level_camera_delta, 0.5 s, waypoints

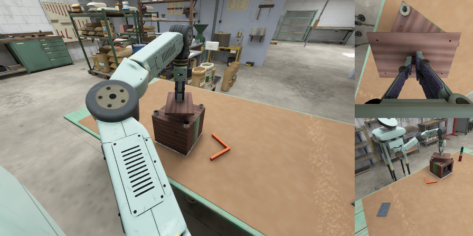R 10 294 558, -1 100 0, 2 0 100, 7. Base. Head 31 37. Camera 566, 0 60 80, 100 0 0

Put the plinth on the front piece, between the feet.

R498526507500473499493 B500500500 E500500
